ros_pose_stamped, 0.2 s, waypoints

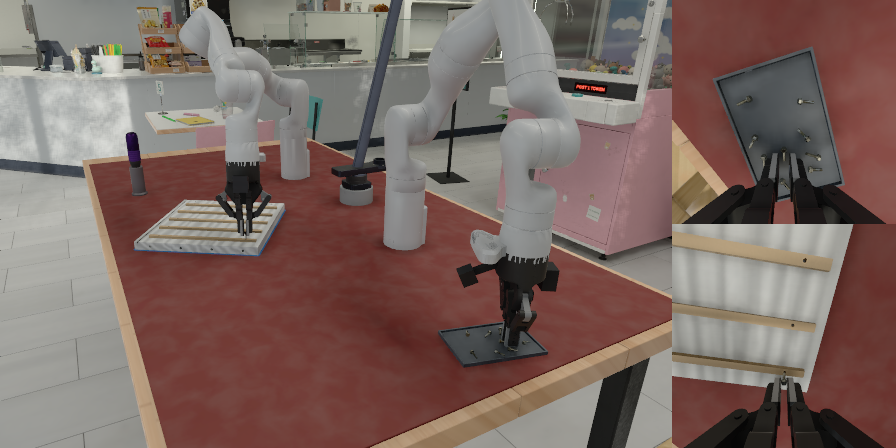R 410 195 64, 7 14 -99, -90 43 -1, 6. L 147 763 28, 0 0 -100, -52 -85 0, 10. Camera 730 1251 489, -44 -82 -36, -88 47 0
right_pose: {position: {x: 0.4101, y: 0.1955, z: 0.0640}, orientation: {x: -0.534, y: 0.842, z: 0.039, w: 0.068}}
right_gripper: {position: 0.0060}
left_pose: {position: {x: 0.1465, y: 0.7627, z: 0.0282}, orientation: {x: -0.963, y: 0.269, z: 0.002, w: 0.001}}
left_gripper: {position: 0.0104}

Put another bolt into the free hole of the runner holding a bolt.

right_pose: {position: {x: 0.4100, y: 0.1955, z: 0.0642}, orientation: {x: -0.534, y: 0.842, z: 0.042, w: 0.066}}
right_gripper: {position: 0.0001}
left_pose: {position: {x: 0.1466, y: 0.7626, z: 0.0276}, orientation: {x: -0.964, y: 0.267, z: 0.003, w: 0.001}}
left_gripper: {position: 0.0004}
